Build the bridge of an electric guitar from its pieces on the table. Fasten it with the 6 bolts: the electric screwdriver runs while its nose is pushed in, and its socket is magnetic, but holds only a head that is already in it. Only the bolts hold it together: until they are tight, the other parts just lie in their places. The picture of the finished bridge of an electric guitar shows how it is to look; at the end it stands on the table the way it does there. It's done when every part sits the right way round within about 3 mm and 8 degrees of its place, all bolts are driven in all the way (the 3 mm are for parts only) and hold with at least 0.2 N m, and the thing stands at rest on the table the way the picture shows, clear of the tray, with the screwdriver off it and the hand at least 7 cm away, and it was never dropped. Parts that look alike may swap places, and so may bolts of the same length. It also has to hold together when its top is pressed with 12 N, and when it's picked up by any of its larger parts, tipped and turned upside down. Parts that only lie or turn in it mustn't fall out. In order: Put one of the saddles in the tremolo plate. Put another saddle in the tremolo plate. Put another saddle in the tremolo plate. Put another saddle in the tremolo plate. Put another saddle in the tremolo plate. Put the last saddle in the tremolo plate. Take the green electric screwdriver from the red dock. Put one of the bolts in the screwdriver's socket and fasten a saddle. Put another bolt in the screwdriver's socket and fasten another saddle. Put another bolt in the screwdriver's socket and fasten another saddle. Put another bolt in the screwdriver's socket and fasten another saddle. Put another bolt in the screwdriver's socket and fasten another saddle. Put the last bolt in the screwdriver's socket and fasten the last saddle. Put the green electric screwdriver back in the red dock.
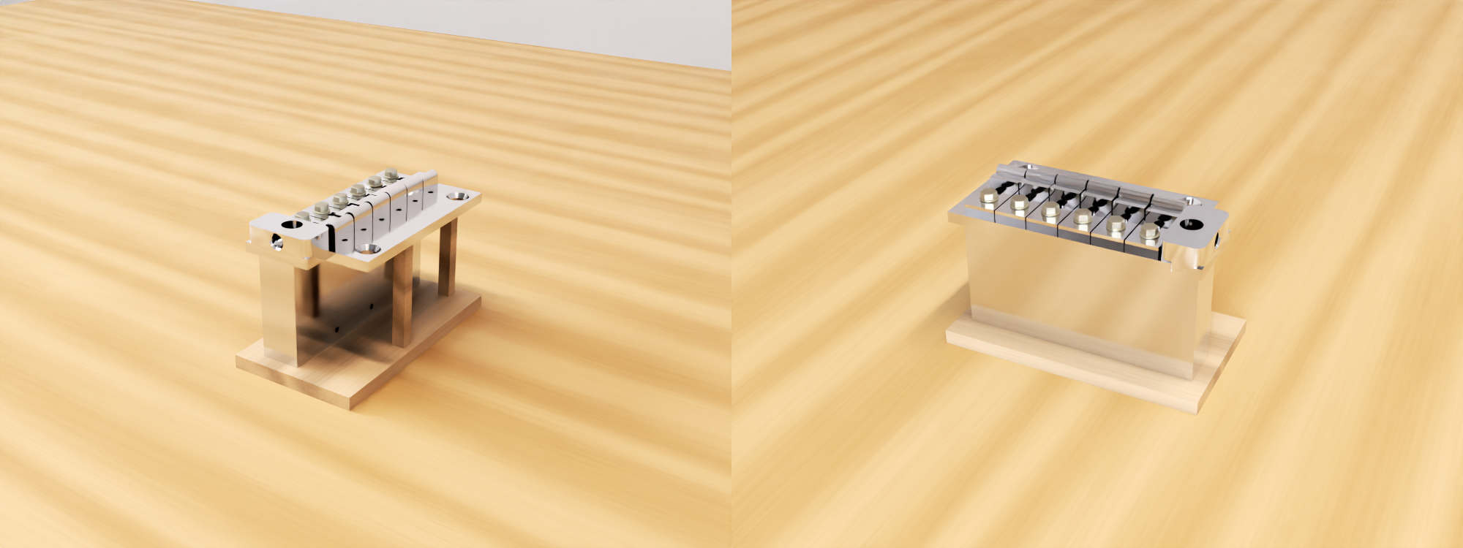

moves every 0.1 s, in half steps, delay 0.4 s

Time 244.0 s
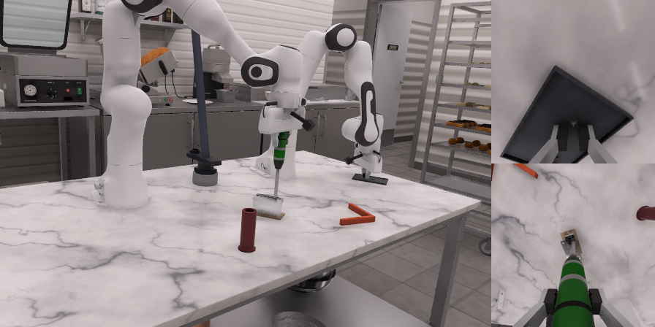C514 R531566570500600500438500422035e425462579 L643624706500600500481500598012e594476696

L501500502
hold
hold
hold
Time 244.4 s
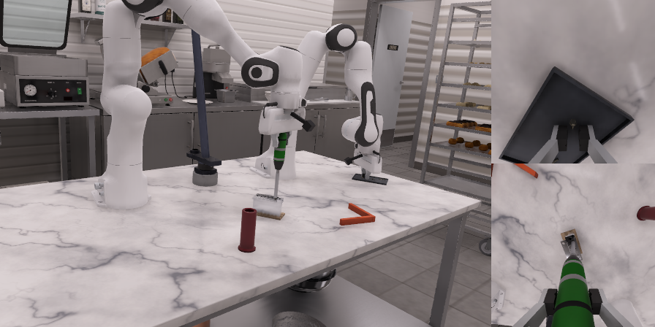C514 R531566570500600500438500422035e425462579 L643625707500600500481500598012e594476696

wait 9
R499500498
hold
R499502498
hold
hold
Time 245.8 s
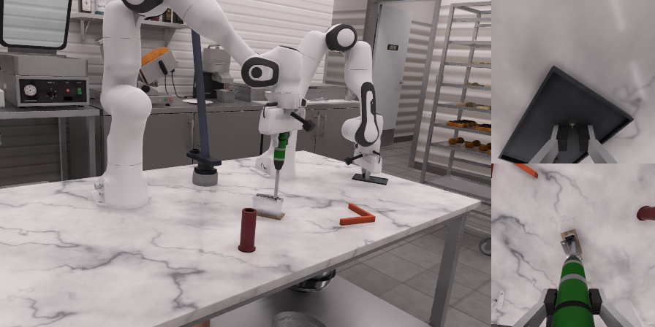C514 R532566570500600500438500422035e425462579 L643625707500600500481500598012e594476697

R503498500
hold
R500500500
hold
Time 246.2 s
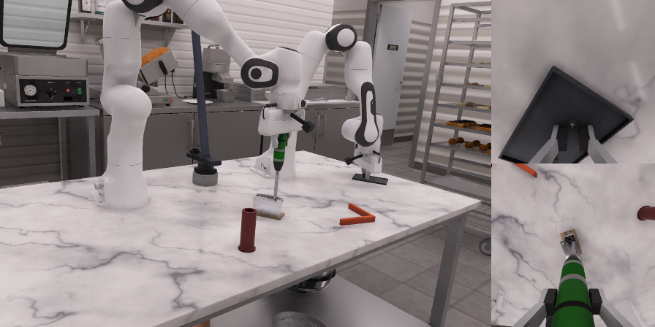C514 R531567570500600500438500422035e425462579 L643625707500600500481500598012e594476697

hold
hold
L500500500500500500488
R500500500
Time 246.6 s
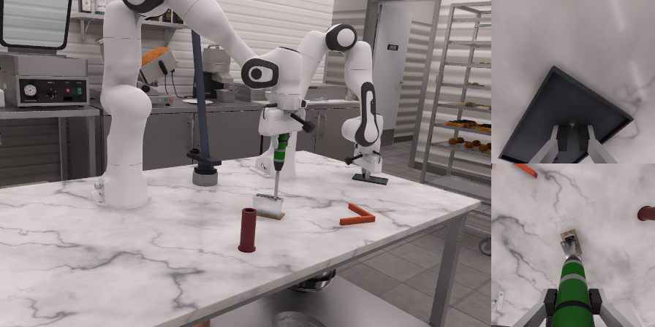C514 R531567570500600500438500422035e425463579 L643625707500600500481500598012e594476697

hold
hold
hold
hold
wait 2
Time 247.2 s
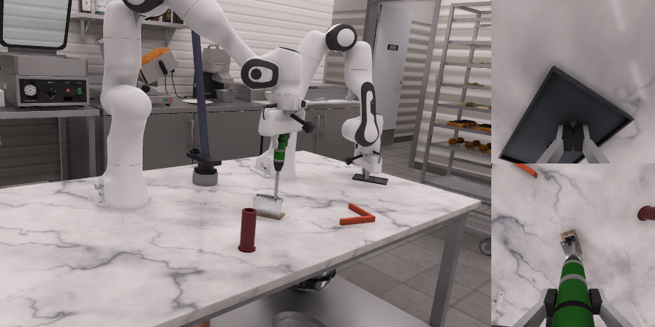C514 R531567570500600500438500422035e425463579 L643625707500600500481500598002e594476697

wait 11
R500502500 L500494500
R500504500 L500484500
R498508501 L499466490498500501500
R498510501 L497450474498500504500
R498512501 L493448448499500511500
R500512500 L487458419499500517500
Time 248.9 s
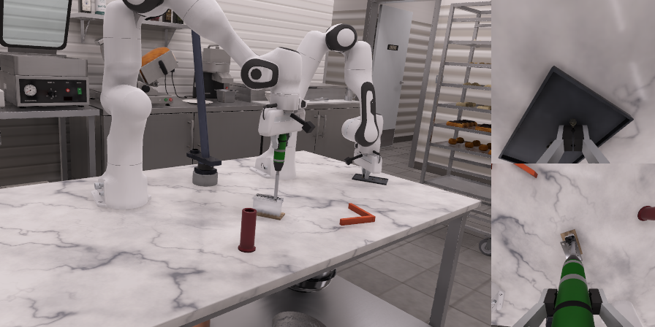C514 R531567570500600500438500422035e425463580 L643624707500600500481500598002e592475696

R500512500 L483472399497502521500
R499514498 L479480395495502522500
L473486394495502522500
R497514500 L468490394494502521500
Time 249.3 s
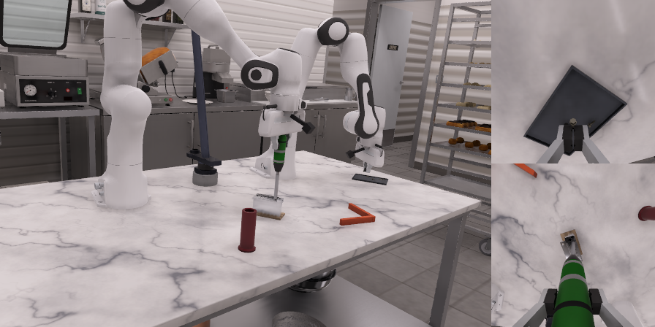C514 R531568570500600500438500422035e426463580 L642615701497600499480500598002e584470694

L459492396494502521500
L455492397496500519500
L449492399496500519500
R497514500 L442492400496500519500
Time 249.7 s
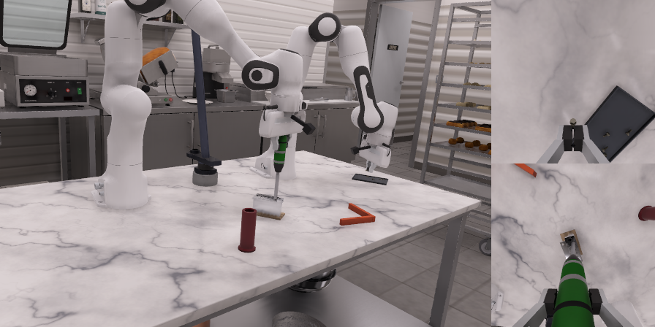C514 R532568570499600500438499422035e427463580 L638611679482598497481499598002e578467689

L437490404496502519500
R497514500 L435488408496502519500
L434490412494500518500
L431490412494500518500
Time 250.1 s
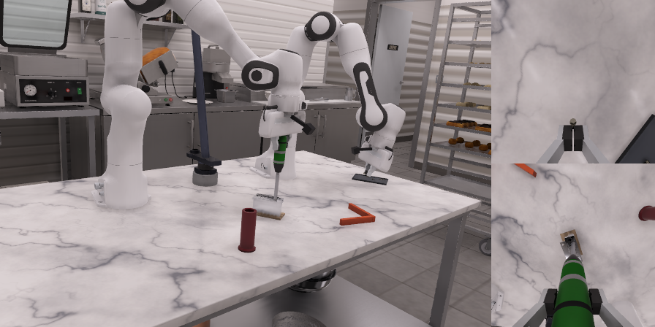C514 R532569570499600500438499422035e426463580 L627609655467594494481499598002e576467683

R497514500 L423492415496500519500
L417492421496500519500
L411492426494502521500
R498514501 L411490431495502522500
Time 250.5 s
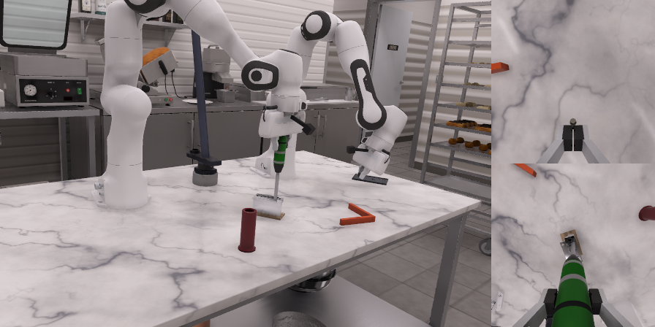C514 R532569570499600500438500422035e426463580 L615607638456590493482499598002e574467679

L407488437495500522500
R499514498 L407486440495500522500
R499514498 L410486446494500521500
L415490452496500519500
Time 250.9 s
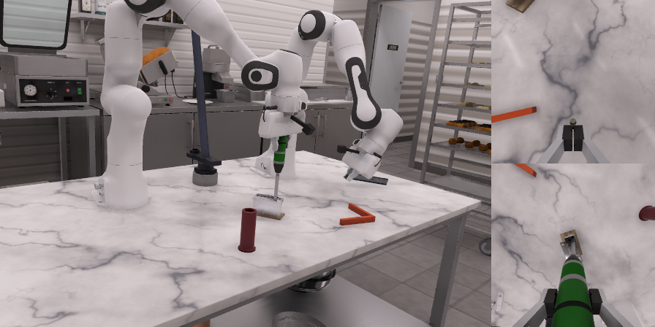C514 R532569570499600500438500422035e427463580 L595604619443581491483499599002e572468674

L428492461496500517500
R497514500 L443494470496500514500
L459496480496500511500
R497516500 L473498486498500507500
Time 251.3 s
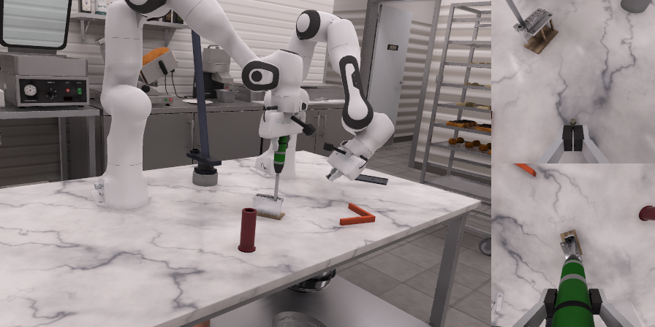C514 R532569570499600500438499422035e427463581 L578602608433573489484499599002e570469671

L488498492
hold
L499500498
R498516501
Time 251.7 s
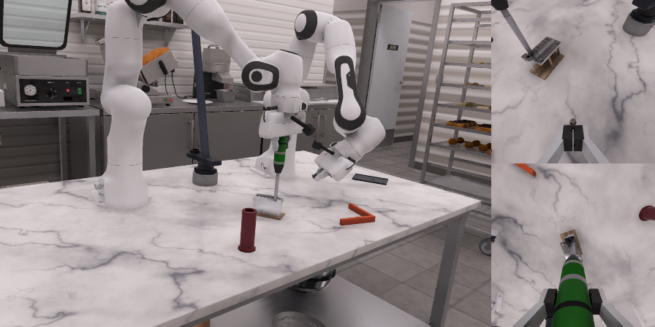C514 R532569570499600500438499422035e427463581 L565600601425565488484500599002e570469668

hold
R497516500
hold
hold
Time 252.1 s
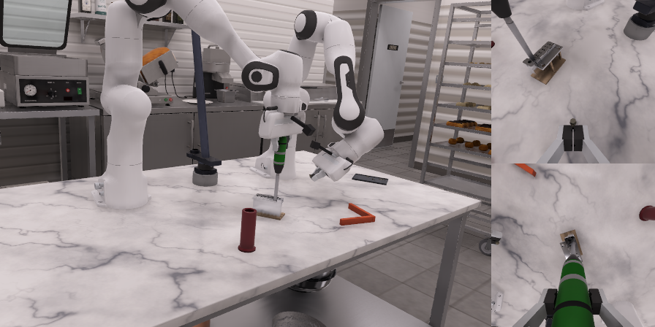C514 R532569570499600500438499422035e427463581 L564600600425565488484500599002e570469668

hold
hold
R497514500
R497510500
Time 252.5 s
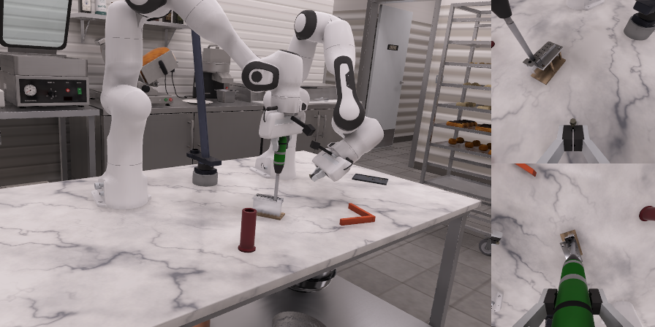C514 R532569570499600500438499422035e427463581 L564600600425565487484500599002e570469668

R499506498
R499500498
R499498498
R499498498
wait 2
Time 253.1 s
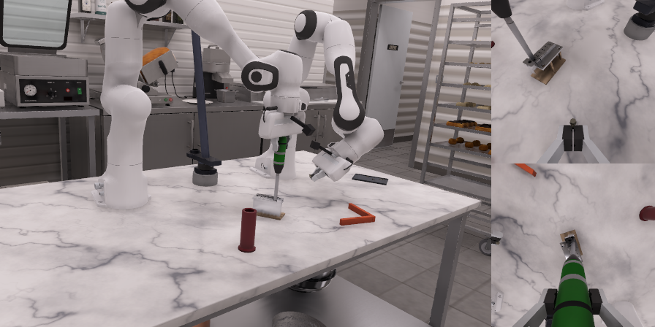C514 R532569570499600500438500422035e427463580 L564600600425565487484500599002e570469668

R500500500
hold
hold
hold
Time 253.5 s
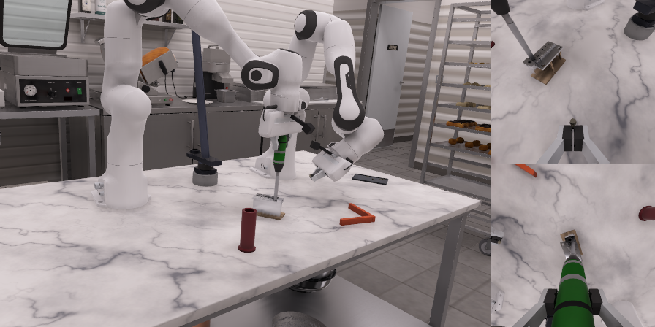C514 R532568570500600500438500422035e426463580 L564600600425565487484500599002e570469668

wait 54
R500498500
R500496500
R500494500
hold
R500492500
R500492500
R500492500
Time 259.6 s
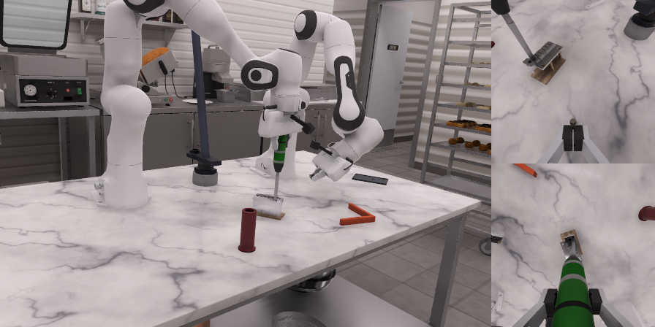C514 R531568570500600500438500422035e426463580 L564600600425565487484500599002e570469668

R500492500
R502490499
R501484502
R500476503
R503460510502504496500
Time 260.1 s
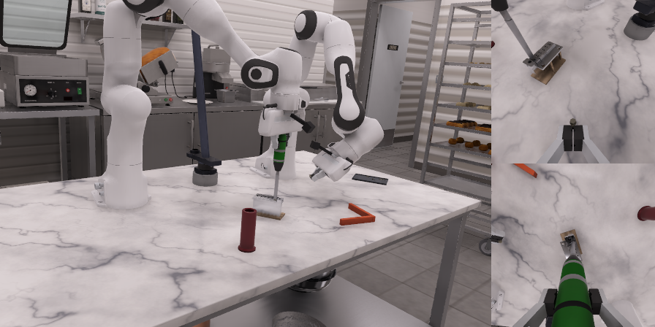C514 R531567570500600500438500422035e425463579 L564600600425565487484500599002e570469668

R505448519504510489500
R510450533507516484500e459496470
R511462543510520478500
R513476549511522475500
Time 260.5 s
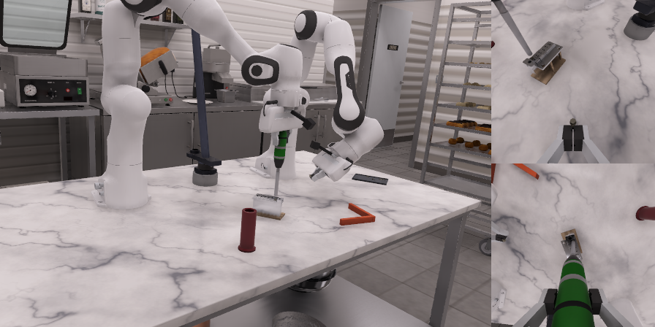C514 R531563570500600500438500422035e422462578 L564600600425565487484500599002e570469668

R514482551509522474500
R513490552509522474500
R513492552511522473500
R512494548511520475500
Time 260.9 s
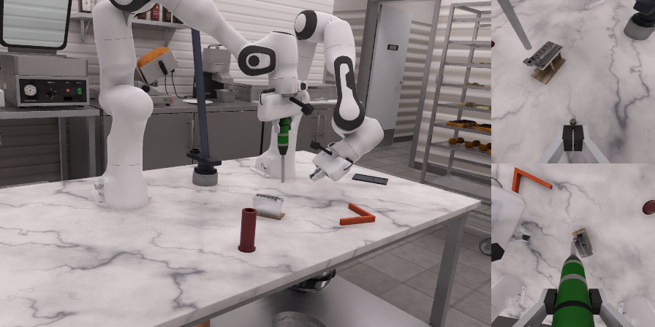C514 R533555576511599504430511430035e416461573 L564600600425565488484500599002e570469668

R509494542509518479500
R509496532506516482500
R508500525504512486500
R506502516504506492500
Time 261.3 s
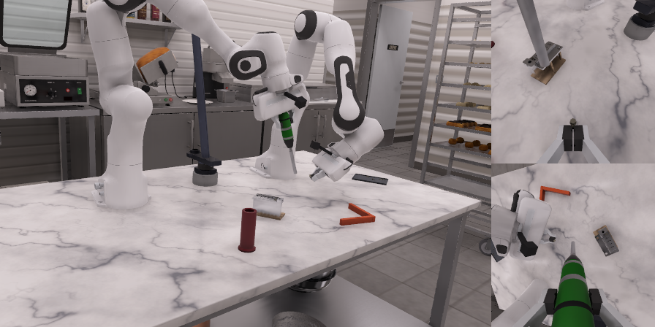C514 R536552587532595507423530444035e412461572 L564600600425565487484500599002e570469668

R505504512502502496500
hold
hold
hold
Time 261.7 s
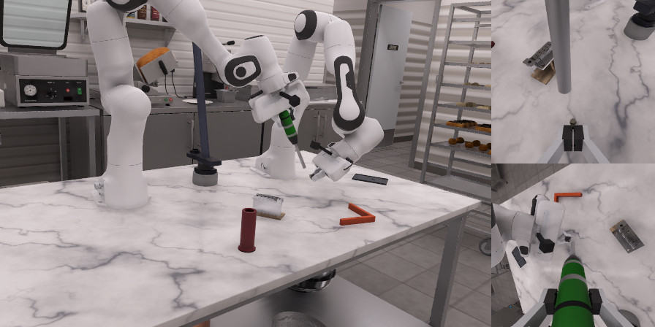C514 R538552595545589507421543456035e412461574 L564600600425565487484500599002e570469668

hold
hold
hold
hold
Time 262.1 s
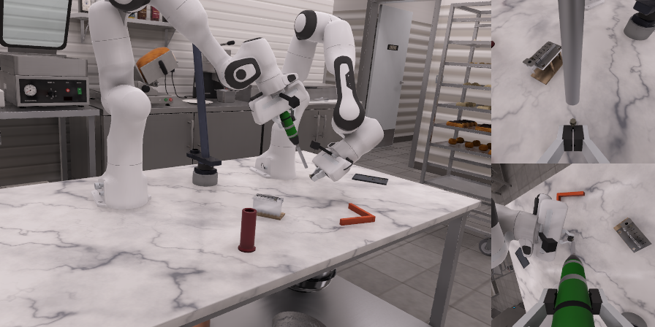C514 R539552596546588507422545457035e413461575 L564600600425565487484500599002e570469668

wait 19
R500498500503506500500 L498498501
R500498500507514499500 L496494501
R500500500508516501500 L493486498
L488478495
R500498500 L486476496
L489482499501500502500
L494488500
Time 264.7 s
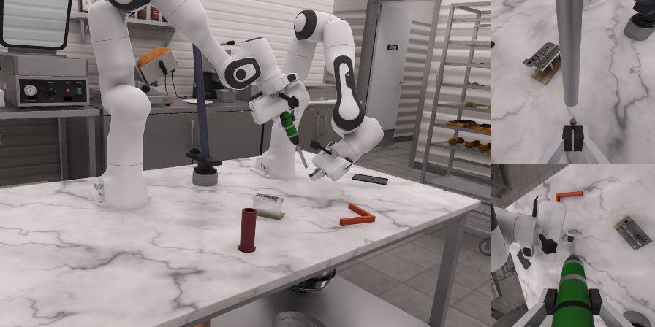C514 R539552596547588507420546462035e413461575 L563600601425565487484500599002e569469668

L497494500
hold
hold
L500498500
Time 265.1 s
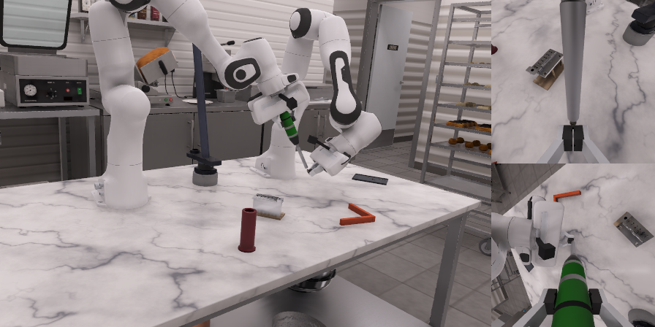C514 R539553596546588507418546466035e413461576 L561595600425565487484500599002e565467671

hold
L500500500
hold
hold
hold
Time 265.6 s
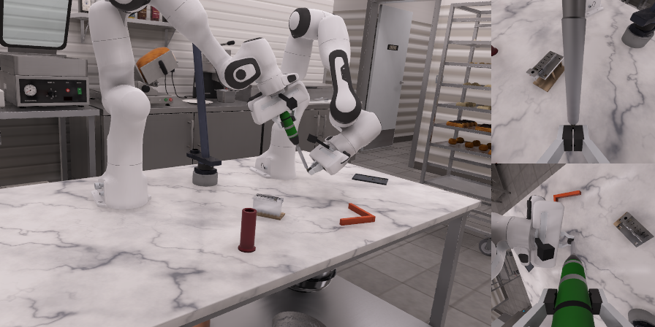C514 R539553596546588507418546465035e413461576 L560594600424564488484500599002e565467671

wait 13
L498498501
hold
L497498500
L499498498
hold
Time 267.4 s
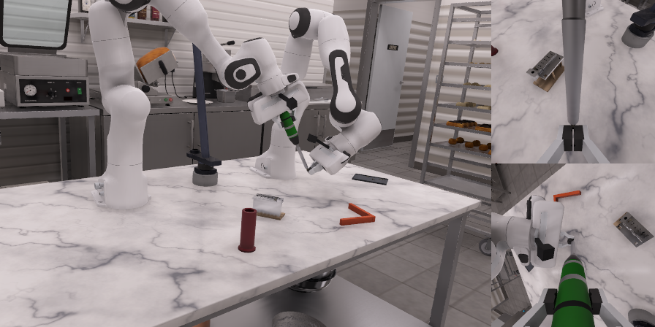C514 R539553596546588507418546465035e413461576 L560594600424564488484500599002e565467671

L500498500
hold
L500498500
hold
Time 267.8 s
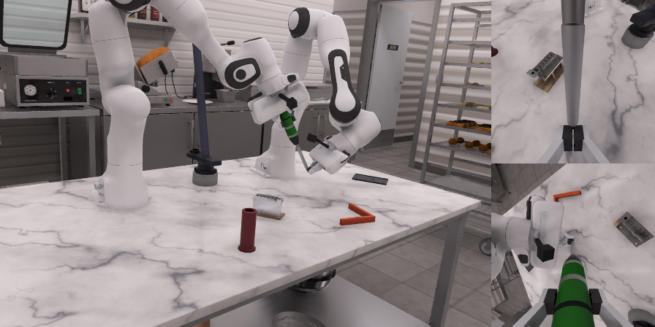C514 R539553596546588507418546465035e413461576 L560594600424564488484500599002e564467671

hold
hold
hold
hold
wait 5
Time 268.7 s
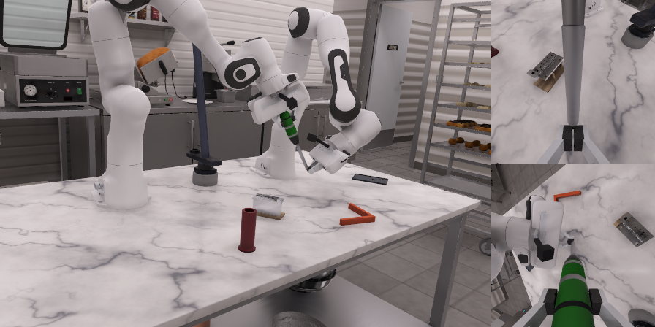C514 R539552596547588507418546465035e413461576 L560594600425564488484500599002e564467672

hold
hold
hold
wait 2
R500500500499498498500
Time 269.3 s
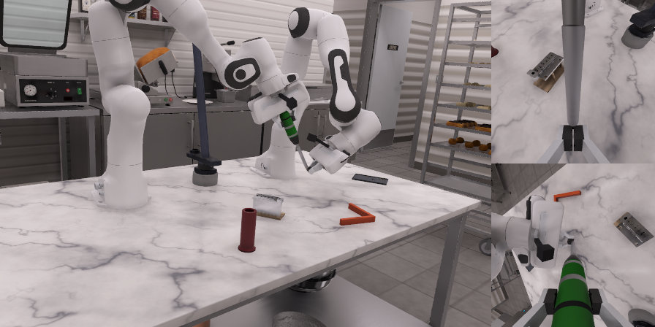C514 R539552596547588507418546465035e413461576 L560594600425564488484500599002e564467672

R500500500493486498500 L498498501
R502500499486472499500
R502500499482468497500
R501500502482470497500
R500500500490482498500
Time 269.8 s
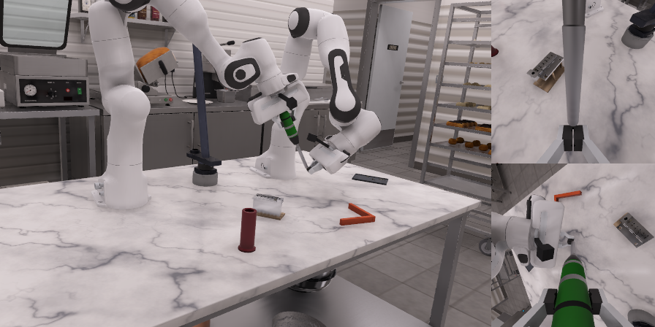C514 R539552596547588508420546461035e413461575 L560594600425564488484500599002e564467672

R500500500496494498500
hold
hold
R502500499500500500500
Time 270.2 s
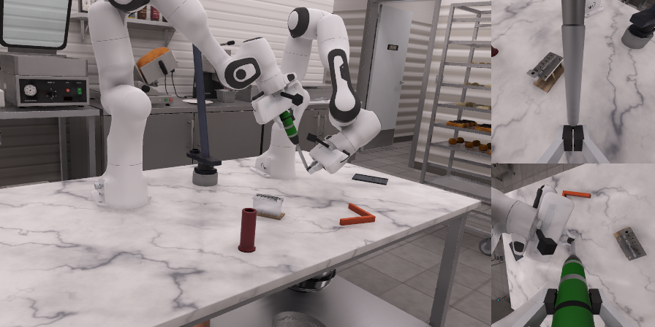C514 R539552596546588508431541441035e413461575 L560594600425564488484500599002e564466672

hold
hold
hold
hold
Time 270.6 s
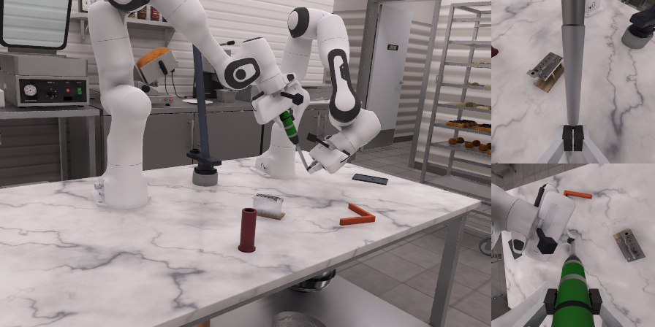C514 R539552596547588508431542440035e413461575 L560593600425564488484500599002e564466672

hold
hold
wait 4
R503500500493488498500
R502500499485474497500
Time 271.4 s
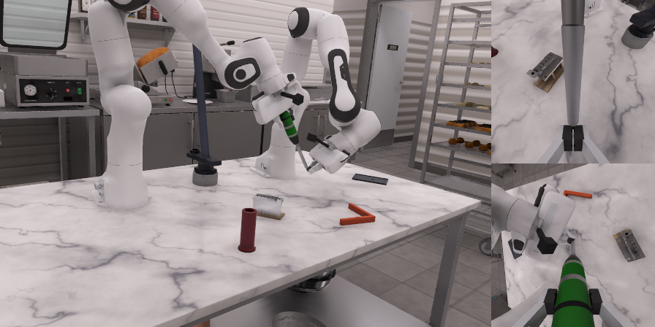C514 R539552596547588508431541440035e413461575 L560593600425564488484500599002e564466672

R500500500482468497500
R500500500482468497500
R502500499487478498500
hold
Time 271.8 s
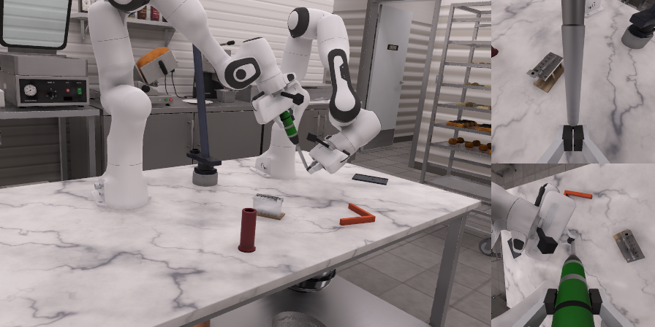C514 R539552596547588508434540437035e413461574 L560593600425564488484500599002e564466672

hold
R501500502
hold
hold
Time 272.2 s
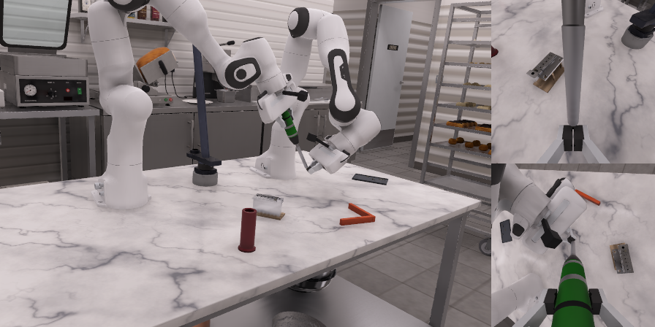C514 R539552596547588508451533419035e413461574 L560593600425564488484500599002e564466672

hold
hold
hold
hold
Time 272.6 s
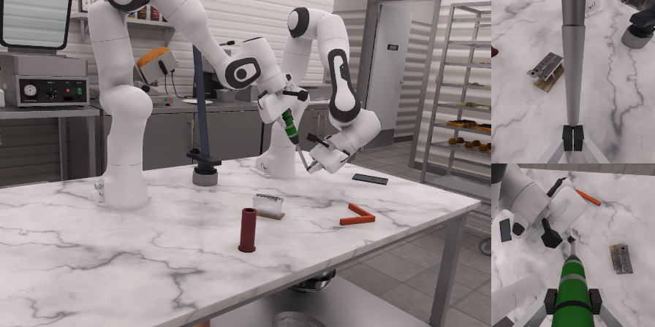C514 R539552596547588507450533420035e413461574 L560593600425564488484500599002e564466672

hold
hold
hold
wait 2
R500500500496492498500
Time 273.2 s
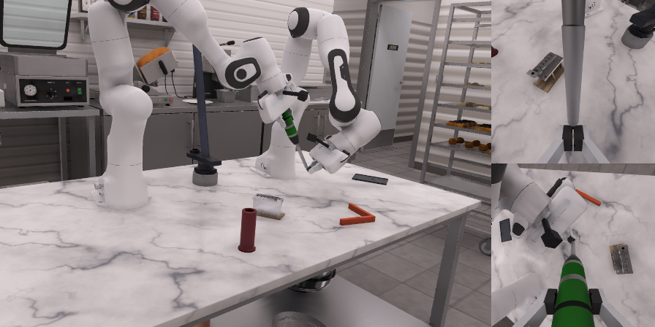C514 R539552596547588508451533420035e413461574 L560593600425564488484500599002e564466672

R500500500487478498500
R501500502482470497500e505502490
R501500502482468497500
R500500500487474498500
R500500500
L502500499
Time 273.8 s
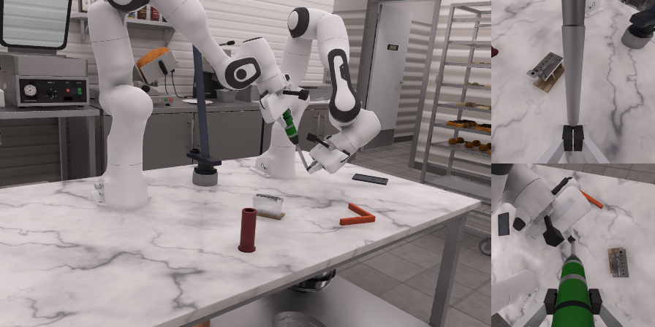C514 R539552597547588507460528413035e413461573 L560593600425564488484500599002e564466672

R499498498500500500500
R500498500
hold
hold
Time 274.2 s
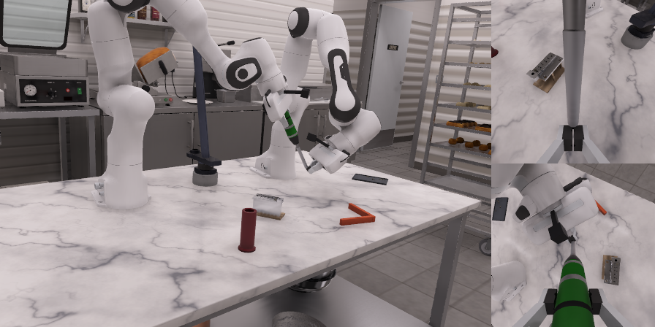C514 R539553597547588507474522406035e413461572 L560593600424564488484500599002e564466672

hold
hold
hold
hold
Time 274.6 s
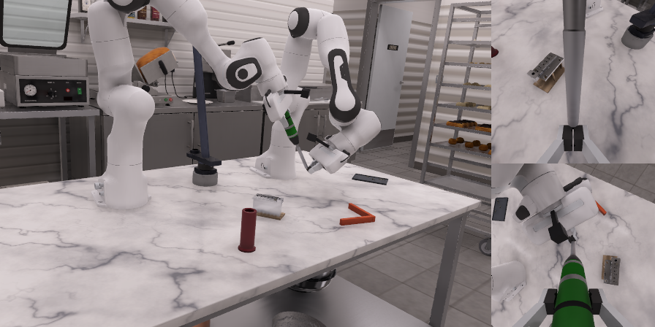C514 R539553597547588507474521406035e414461572 L560593600424564488484500599002e564466672

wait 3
L500502500500500500514
L500502500500500500512
hold
hold
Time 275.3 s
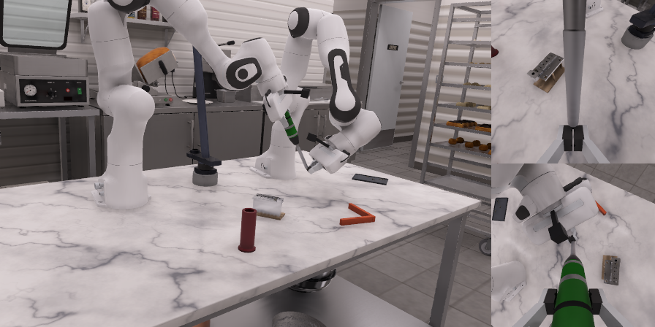C514 R539553597547588507474522406035e414461572 L560593600424564488484500599002e564466672

hold
hold
hold
hold
hold
